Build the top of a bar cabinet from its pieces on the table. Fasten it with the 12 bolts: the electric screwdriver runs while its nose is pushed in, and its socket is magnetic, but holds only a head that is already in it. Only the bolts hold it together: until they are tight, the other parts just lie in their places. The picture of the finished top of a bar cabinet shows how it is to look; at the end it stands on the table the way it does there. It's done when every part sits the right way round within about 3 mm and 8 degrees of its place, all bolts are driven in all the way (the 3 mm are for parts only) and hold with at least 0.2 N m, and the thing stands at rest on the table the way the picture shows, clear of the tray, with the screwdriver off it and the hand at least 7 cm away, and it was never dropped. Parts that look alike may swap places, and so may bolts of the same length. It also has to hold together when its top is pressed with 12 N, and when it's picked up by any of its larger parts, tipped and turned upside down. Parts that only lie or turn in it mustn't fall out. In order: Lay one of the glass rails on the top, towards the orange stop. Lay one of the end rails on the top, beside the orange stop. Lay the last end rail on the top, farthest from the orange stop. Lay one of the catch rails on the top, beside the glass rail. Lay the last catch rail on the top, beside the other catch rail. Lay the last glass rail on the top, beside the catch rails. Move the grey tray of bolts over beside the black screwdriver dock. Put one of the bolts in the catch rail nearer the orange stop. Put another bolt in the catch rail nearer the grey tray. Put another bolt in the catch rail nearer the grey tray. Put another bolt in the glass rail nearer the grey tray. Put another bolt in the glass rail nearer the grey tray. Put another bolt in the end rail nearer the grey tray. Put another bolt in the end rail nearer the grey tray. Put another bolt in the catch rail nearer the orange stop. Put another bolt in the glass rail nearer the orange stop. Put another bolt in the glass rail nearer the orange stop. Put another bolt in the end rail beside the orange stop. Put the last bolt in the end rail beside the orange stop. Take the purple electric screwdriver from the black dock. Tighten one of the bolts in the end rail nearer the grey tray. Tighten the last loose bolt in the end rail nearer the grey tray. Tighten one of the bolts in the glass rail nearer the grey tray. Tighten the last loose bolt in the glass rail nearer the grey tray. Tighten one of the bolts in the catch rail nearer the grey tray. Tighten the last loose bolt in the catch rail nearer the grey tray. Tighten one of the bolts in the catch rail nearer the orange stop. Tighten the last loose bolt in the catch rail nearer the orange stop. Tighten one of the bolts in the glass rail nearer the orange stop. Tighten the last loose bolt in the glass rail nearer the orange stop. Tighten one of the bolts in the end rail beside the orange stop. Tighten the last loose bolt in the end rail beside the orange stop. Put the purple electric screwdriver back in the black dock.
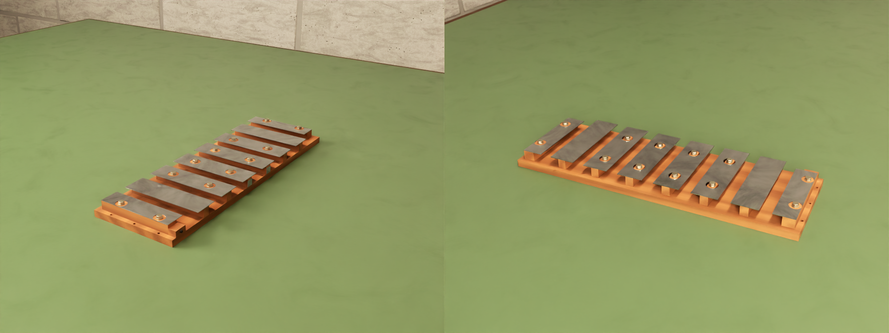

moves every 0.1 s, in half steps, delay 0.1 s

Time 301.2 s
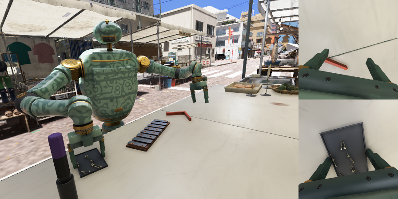C514 R435590382500600499583500556096e367535409 L575567487512598483539480410105e556528566

hold
hold
hold
hold
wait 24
